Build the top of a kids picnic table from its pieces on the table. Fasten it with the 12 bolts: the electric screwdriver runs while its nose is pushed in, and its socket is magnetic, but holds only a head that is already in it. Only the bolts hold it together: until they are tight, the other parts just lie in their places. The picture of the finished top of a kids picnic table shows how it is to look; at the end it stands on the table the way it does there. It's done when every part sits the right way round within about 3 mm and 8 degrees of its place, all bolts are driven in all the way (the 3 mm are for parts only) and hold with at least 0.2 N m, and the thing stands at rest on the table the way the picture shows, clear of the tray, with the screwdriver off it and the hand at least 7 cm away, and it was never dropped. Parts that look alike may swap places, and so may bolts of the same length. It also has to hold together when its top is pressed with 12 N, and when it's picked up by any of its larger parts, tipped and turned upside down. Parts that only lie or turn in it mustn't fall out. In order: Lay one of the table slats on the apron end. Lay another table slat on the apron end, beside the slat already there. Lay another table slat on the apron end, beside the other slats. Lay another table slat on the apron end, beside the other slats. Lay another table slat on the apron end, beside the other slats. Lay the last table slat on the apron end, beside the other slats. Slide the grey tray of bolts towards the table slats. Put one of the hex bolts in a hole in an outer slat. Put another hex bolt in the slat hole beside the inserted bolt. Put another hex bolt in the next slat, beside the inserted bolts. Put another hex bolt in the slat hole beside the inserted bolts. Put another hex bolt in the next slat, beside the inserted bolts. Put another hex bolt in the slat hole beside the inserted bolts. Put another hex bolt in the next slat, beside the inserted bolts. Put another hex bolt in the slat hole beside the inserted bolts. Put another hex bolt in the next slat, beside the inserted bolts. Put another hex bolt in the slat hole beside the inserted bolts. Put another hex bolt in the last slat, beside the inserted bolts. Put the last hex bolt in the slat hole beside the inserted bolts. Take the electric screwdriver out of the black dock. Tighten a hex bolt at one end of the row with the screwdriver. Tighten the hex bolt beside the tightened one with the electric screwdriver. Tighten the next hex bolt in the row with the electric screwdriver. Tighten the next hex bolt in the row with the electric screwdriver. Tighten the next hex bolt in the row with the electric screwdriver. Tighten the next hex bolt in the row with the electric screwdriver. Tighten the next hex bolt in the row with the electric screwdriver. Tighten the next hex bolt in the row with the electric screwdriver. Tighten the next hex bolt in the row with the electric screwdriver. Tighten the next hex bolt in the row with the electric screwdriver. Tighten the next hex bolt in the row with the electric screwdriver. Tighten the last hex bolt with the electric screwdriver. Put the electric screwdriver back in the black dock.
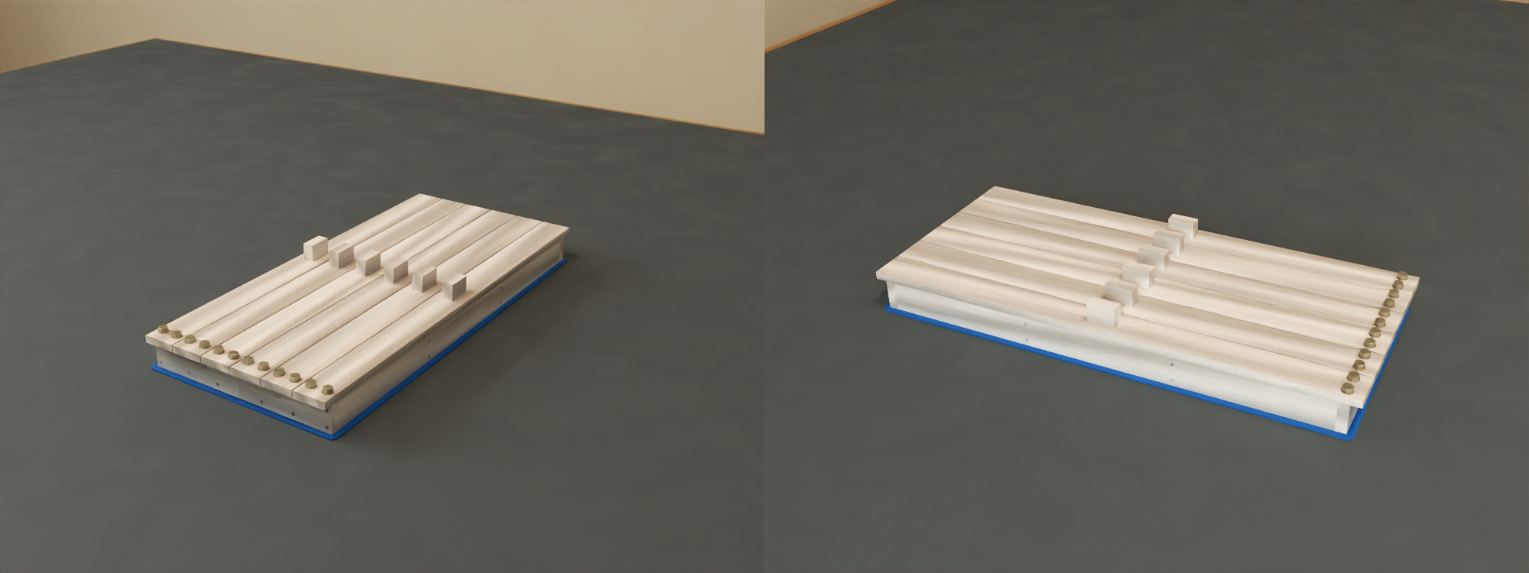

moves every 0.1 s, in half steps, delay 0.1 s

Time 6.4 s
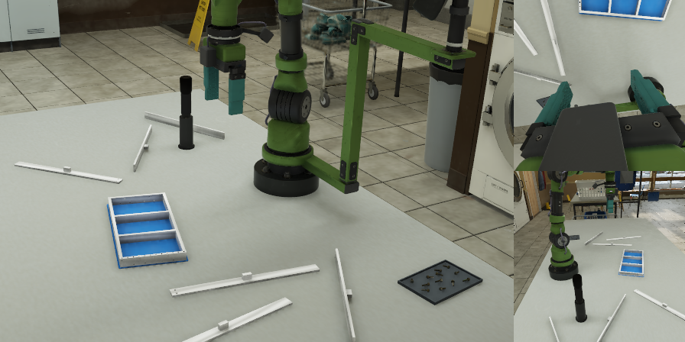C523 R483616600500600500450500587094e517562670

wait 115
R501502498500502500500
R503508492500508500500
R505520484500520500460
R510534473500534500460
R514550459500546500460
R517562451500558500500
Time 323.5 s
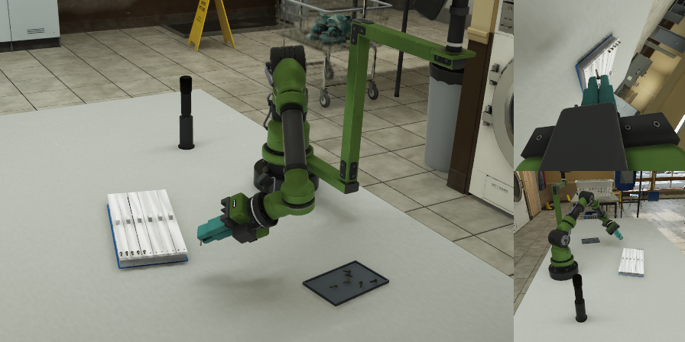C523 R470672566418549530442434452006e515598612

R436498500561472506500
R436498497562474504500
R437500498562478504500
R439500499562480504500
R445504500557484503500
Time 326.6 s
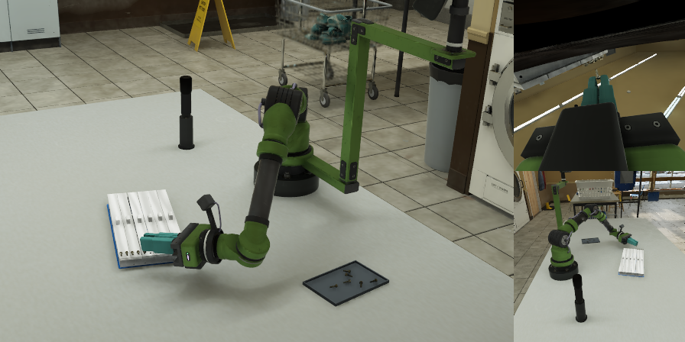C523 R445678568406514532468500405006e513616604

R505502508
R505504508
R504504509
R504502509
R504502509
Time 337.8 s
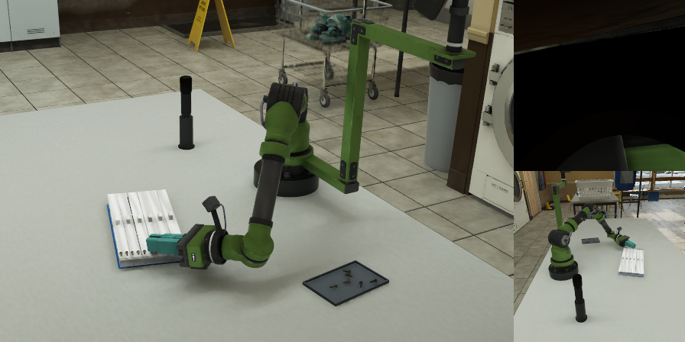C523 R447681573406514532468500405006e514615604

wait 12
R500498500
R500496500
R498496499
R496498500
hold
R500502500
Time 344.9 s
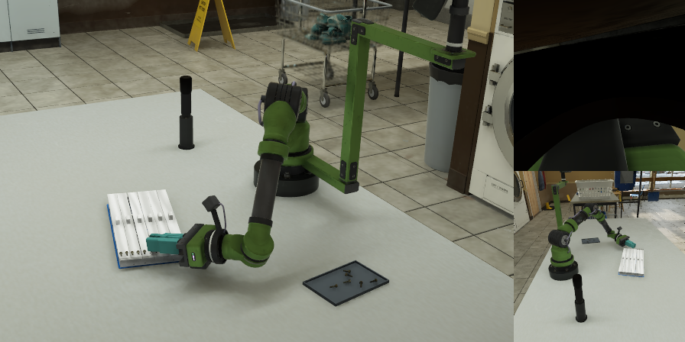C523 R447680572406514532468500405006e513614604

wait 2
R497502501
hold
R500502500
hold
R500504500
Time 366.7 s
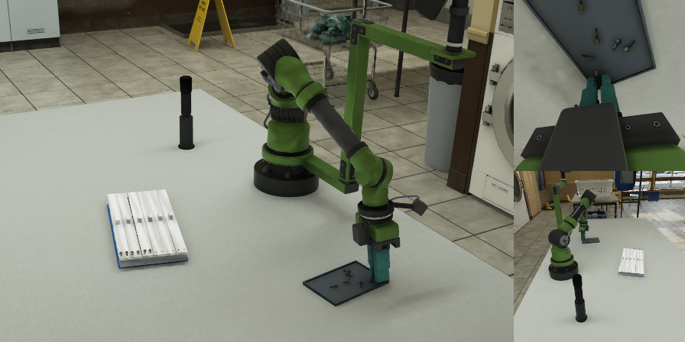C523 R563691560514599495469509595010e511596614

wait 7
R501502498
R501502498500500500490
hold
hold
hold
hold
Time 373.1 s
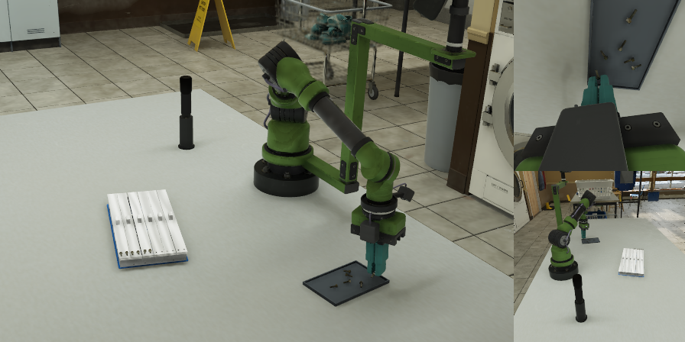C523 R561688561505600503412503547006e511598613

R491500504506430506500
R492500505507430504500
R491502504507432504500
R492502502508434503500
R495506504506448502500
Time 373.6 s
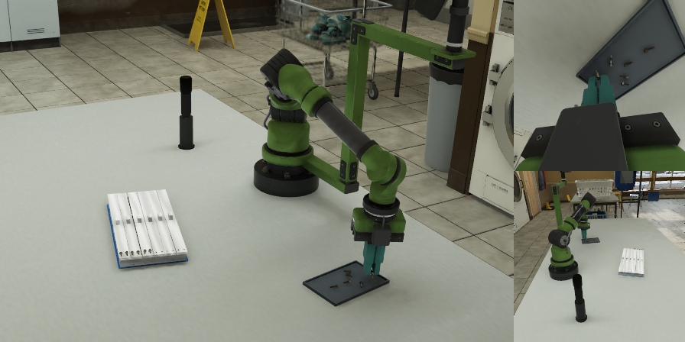C523 R558688562497599510401498483006e513601611

R496514502504468500500
R499518502502484501500
R500514500500494500515
R499510502500498500506
hold
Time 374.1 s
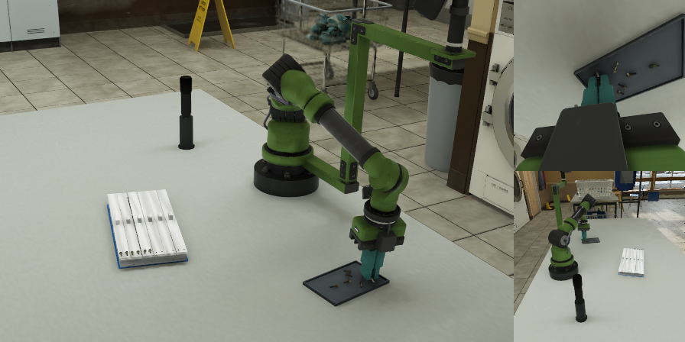C523 R558691562495599511405498467006e514603609

hold
hold
hold
hold
hold
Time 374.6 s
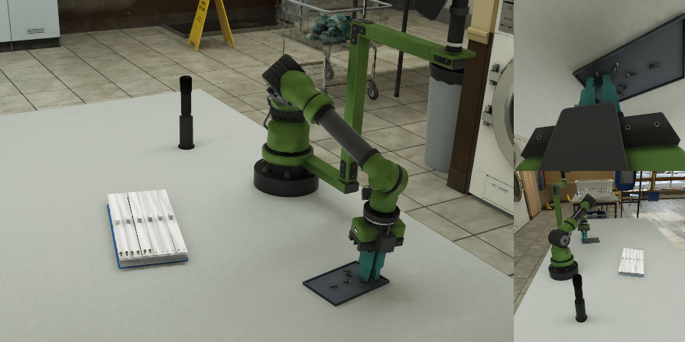C523 R558692562494599511405498467012e514603609

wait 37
R501498498
R501490498e493500500
R501480498498498499500
R503468495495496497500
R506458490492494495500
R509458487490492494500
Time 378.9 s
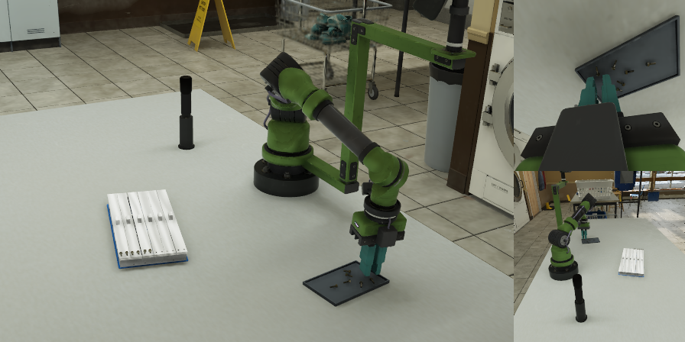C523 R558686561496600508406499465012e512600611

R509468487489492495500
R506484490490496496500
R504498493495498497500
R502504497
hold
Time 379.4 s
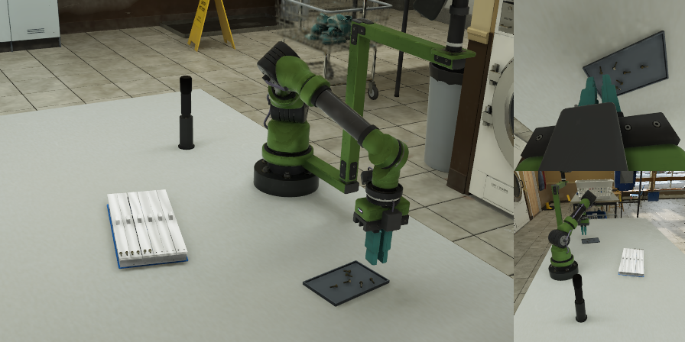C523 R560681559500600500408500461012e511597613

hold
R500500500
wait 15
R498506503
R496514507500502500500
R492528512500504500500
R490540515500504500500
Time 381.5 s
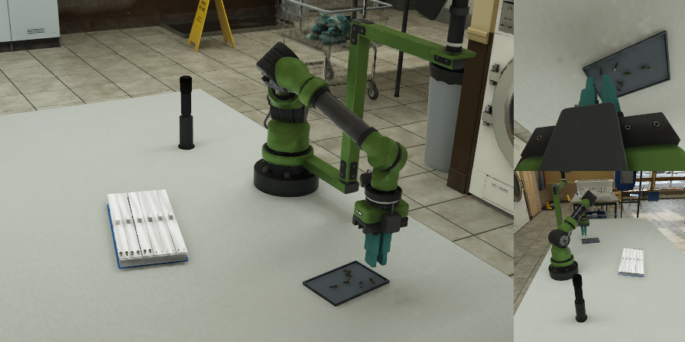C523 R560683560500600500408500462012e510598613

R491540513500504500500
R496534510500504500500
R497524505
R499512502
R500504500
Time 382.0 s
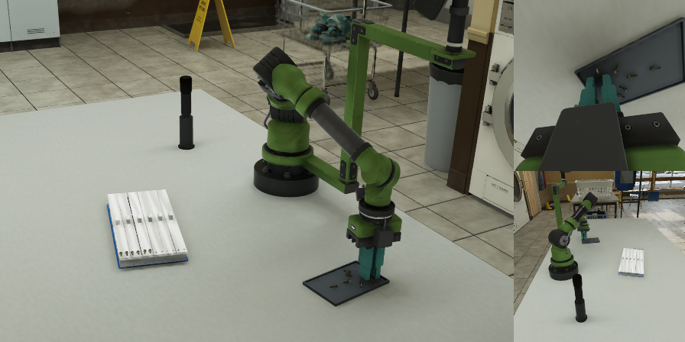C523 R558692562500600500406500465012e509600612

R500502500
R500502500500500500488
R500500500
hold
hold
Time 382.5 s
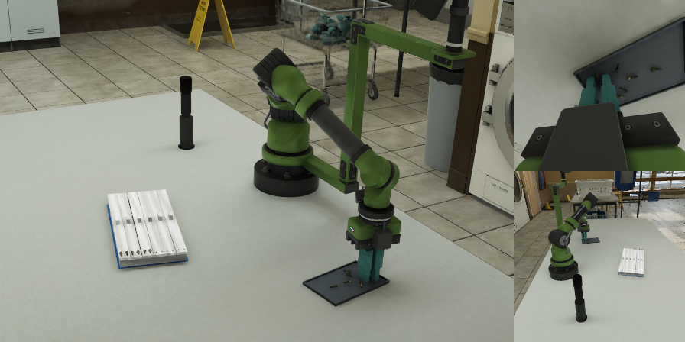C523 R558692562500600500406500465006e509600612

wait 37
R500498500
R500490500
R494478501501498503500
R481470500501496506500
R461464501504492512500e494482513
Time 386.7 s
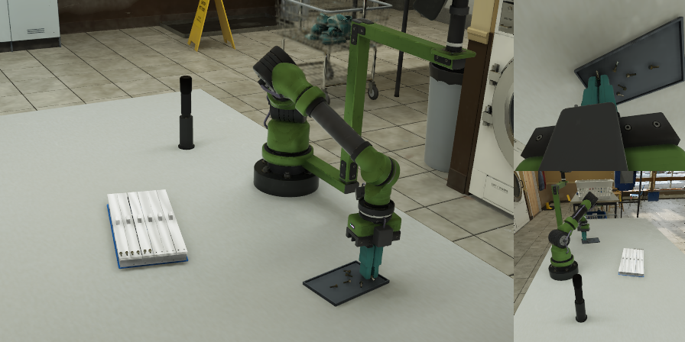C523 R558690563499600500407499464006e509599612

R436464504508484521500
R416466505509478530500
R400472505512476534500
R391476504515474536500
R388478504520474536500
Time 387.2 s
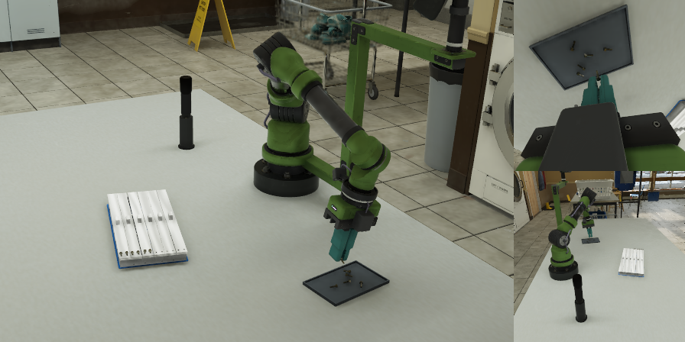C523 R539681563477597505416483449006e509592617

R387480506520474536500
R389484507521474537500e502498501
R390486505524476537500
R386488503525476535500
R386490503528478534500
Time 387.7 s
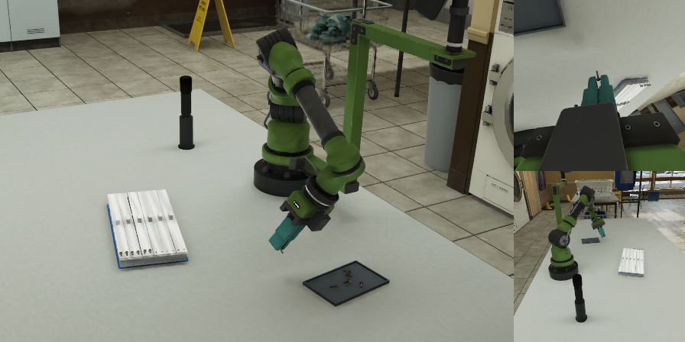C523 R504675564441580514442470424006e510591618

R388492504528480534500
R391492504531480534500
R391494504531482534500
R392496505531484534500
R395498504533486533500e491536477
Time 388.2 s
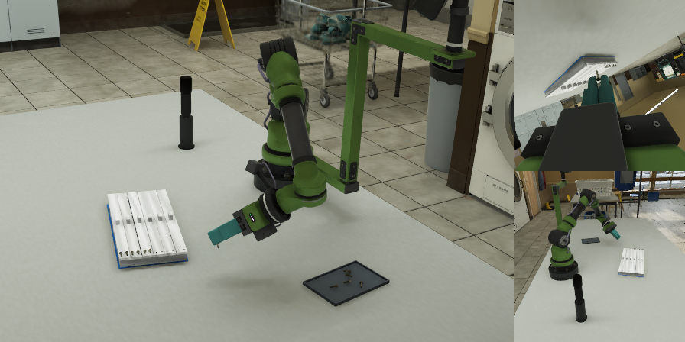C523 R473673565417552519466480408006e511596614

R400500505533488530500
R410506507529492528500
R429514507524494522500
R454520506516496515500
R474522507509496508500
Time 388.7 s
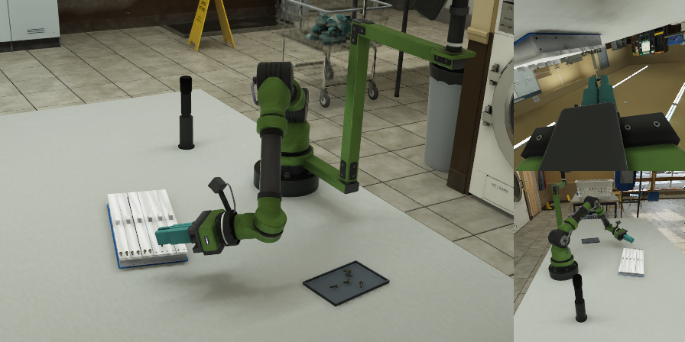C523 R449675567405523522477499403006e508607608

R491518506503498502500
R498512506
hold
hold
hold
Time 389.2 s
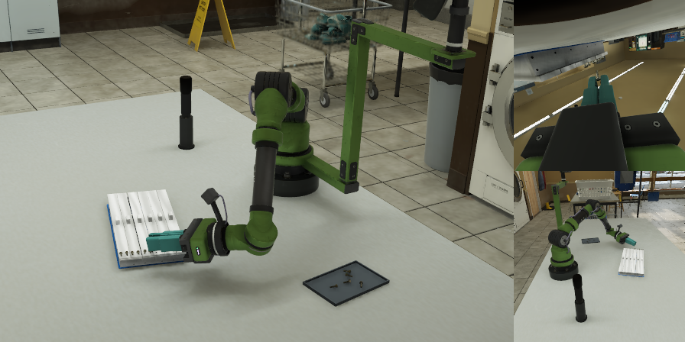C523 R447678568405520522478501403006e508609607

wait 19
R501502503
R501502506
R502502508
R504504509
R504504509
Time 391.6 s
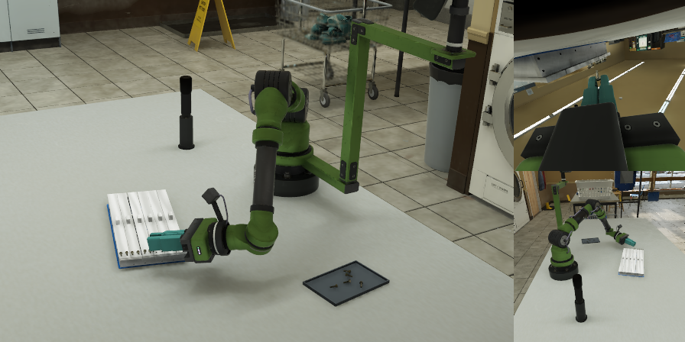C523 R448679570405520522478501403006e508608608

R504504509
R504502509
R502502511
R502504511
R502504508
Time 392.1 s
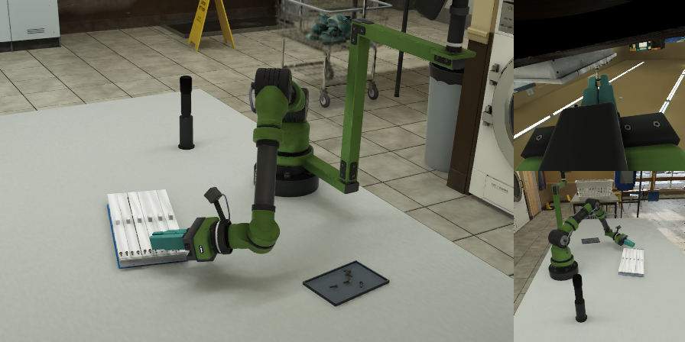C523 R449680573405520522478501402006e508607608

R501502506
R501502503
R500504500
R500504500
R500504500
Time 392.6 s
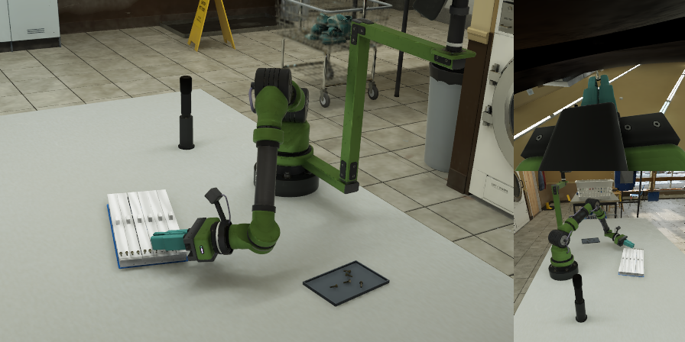C523 R449680573405520522478501403006e508607608

hold
R500502500
R500502500
R500504500
hold
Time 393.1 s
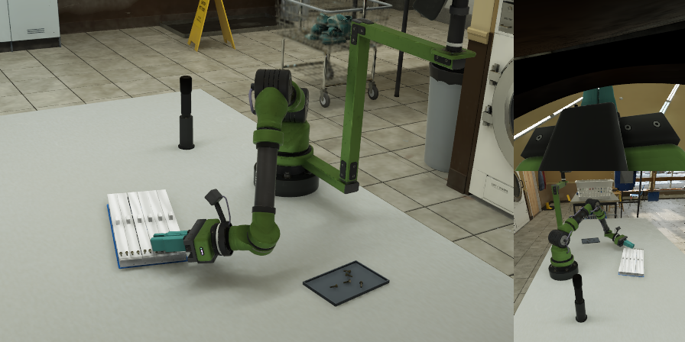C523 R449681573405520522478501403006e508608608

R500504500
R499506502
R500500500
hold
hold
hold
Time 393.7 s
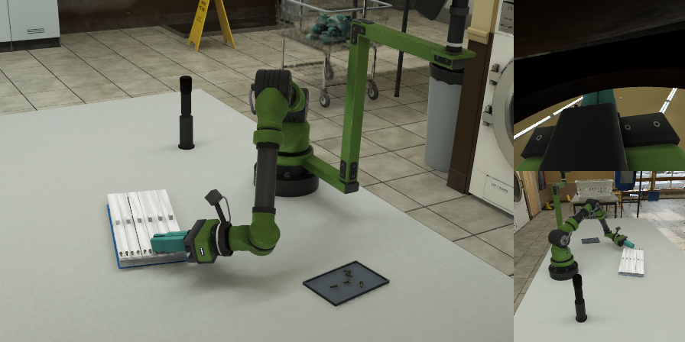C523 R449681573405520522478501403006e508608608

hold
hold
hold
hold
hold
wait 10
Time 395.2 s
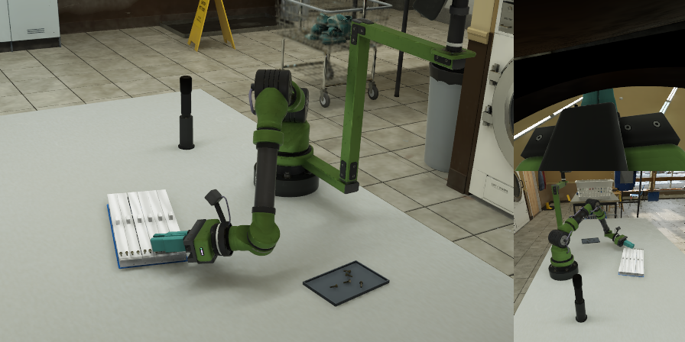C523 R449681573405520522478501403006e508608608

R500498500
R500496500
R499496502
hold
hold
R500502500
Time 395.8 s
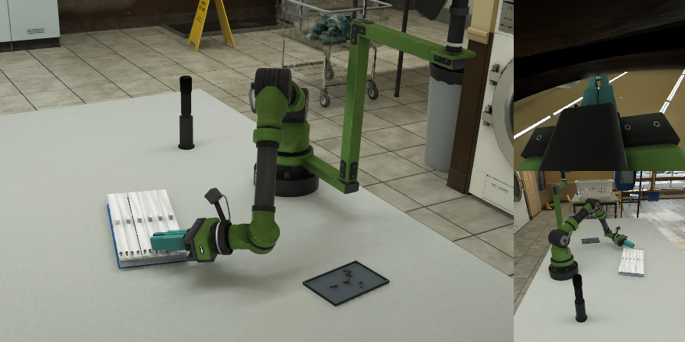C523 R449681574405520522478501403006e508607608

hold
R500502500
R500504500
hold
R500502500
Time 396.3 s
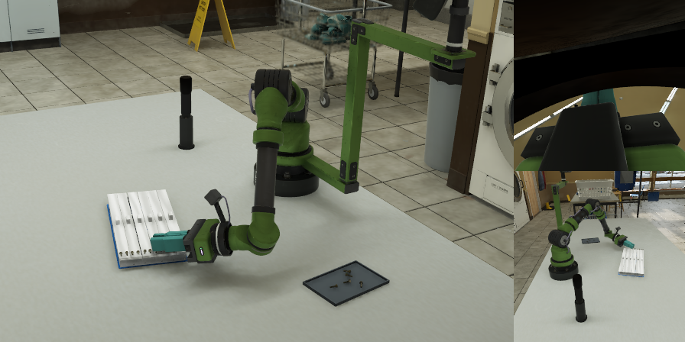C523 R449681574405520522478501403006e508608608

R500502500
R500504500
R501504498
R500504500
hold
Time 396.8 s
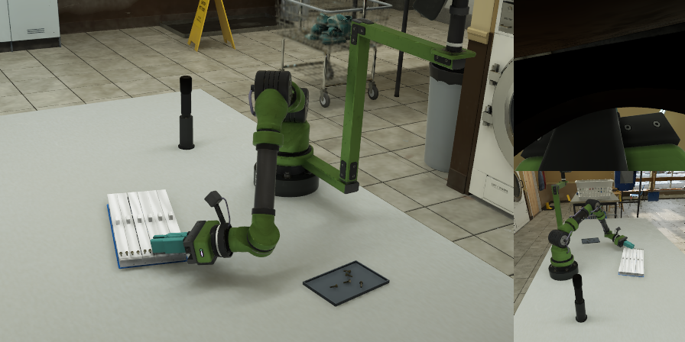C523 R449682573405520522478501403006e508608608

R500502500
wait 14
R499500502
hold
R497500501
hold
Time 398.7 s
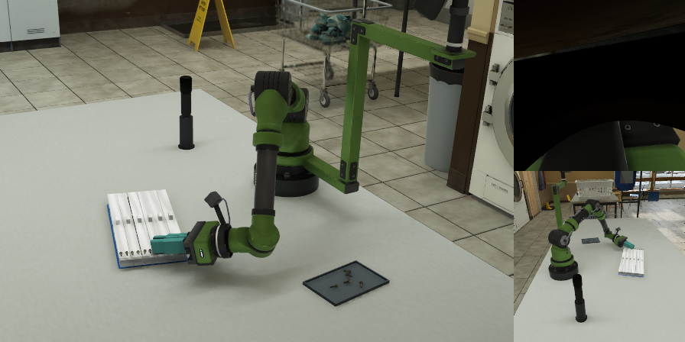C523 R449682574405520522478501403006e508609608

hold
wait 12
R501500498
R503500499
hold
hold
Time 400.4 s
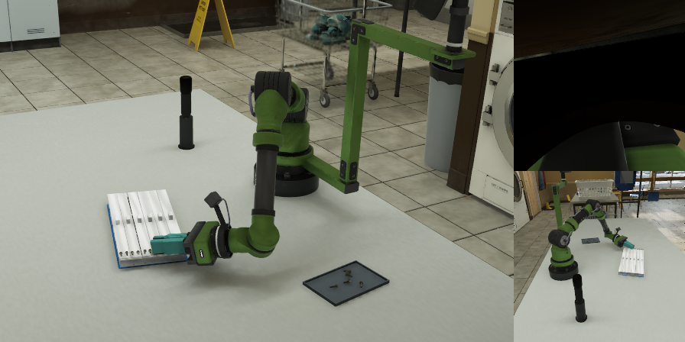C523 R449683574405520522478501403006e508609607

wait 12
R500500500500500500514
R500500500500500500506
hold
hold
hold
hold
hold
hold
